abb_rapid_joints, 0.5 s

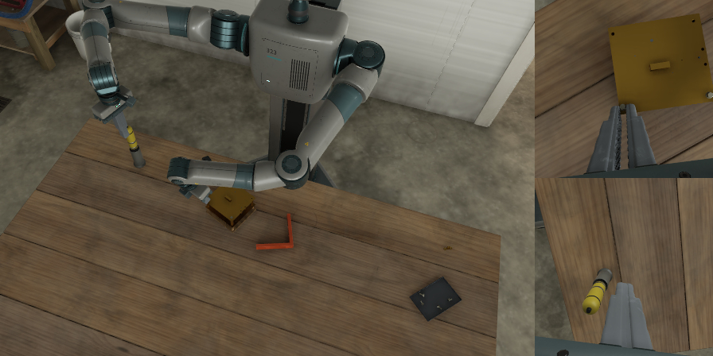R joints 111 82 -107 121 -86 92 -35, 444 -481 278, 0 1 -100, 95 -30 0, 0. L joints 73 -12 -90 67 87 -96 58, 500 -177 103, -26 10 -96, 36 93 0, 8. Torso joints 746. Base. Camera 1239 275 1468, -54 -16 -82, -32 95 2
T_ROB_R: MoveAbsJ [111.1,82.4,-106.8,120.8,-85.5,91.9,-34.7], vmax, fine, tool0;
T_ROB_R: g_MoveTo 0.0;
T_ROB_L: MoveAbsJ [73.1,-11.5,-89.6,66.6,86.7,-95.6,57.7], vmax, fine, tool0;
T_ROB_L: g_MoveTo 8.2;
Set_torso [746.2];
Set_base [0.0,0.0,0.0];

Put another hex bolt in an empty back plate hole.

T_ROB_R: g_MoveTo 0.4;
T_ROB_L: MoveAbsJ [72.8,-11.7,-89.8,66.1,86.5,-95.4,57.4], vmax, fine, tool0;
T_ROB_L: g_MoveTo 0.0;
